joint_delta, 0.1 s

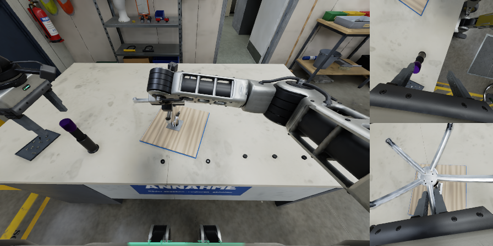R joints 74 5 -85 88 -141 88 82, 515 56 192, 58 0 -82, -1 -100 0, 16. L joints 98 81 -91 112 -86 96 -58, 370 380 262, 0 0 -100, -100 0 0, 80. Torso joints 438. Base. Head 0 50. Camera 117 0 547, 64 0 -77, 0 -100 0

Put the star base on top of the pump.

R495504494507494502505484 B500500500 E500500
